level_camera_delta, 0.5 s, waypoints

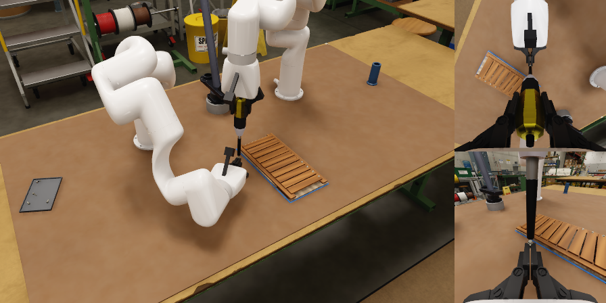R 23 814 920, 33 19 93, 94 0 -33, 2. L 34 606 941, -1 100 1, -94 -1 35, 33. Camera 900, 0 64 77, 100 1 0

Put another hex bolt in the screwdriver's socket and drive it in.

R502493501500500500498 L500499500500500500467
